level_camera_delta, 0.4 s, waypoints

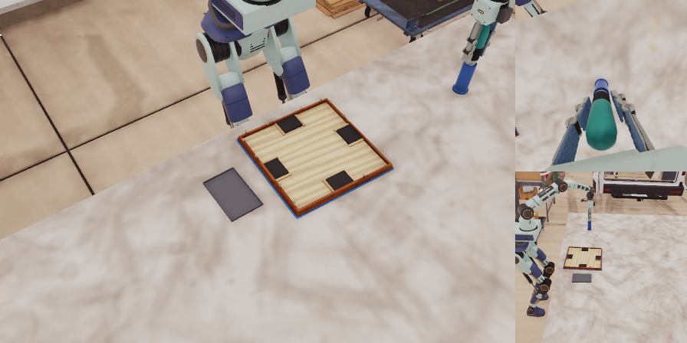R 613 954 1211, 0 100 0, 83 0 56, 46. Base. Camera 1099, -1 78 63, 100 1 0

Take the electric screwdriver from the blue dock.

R500500500500500500460 B500500500
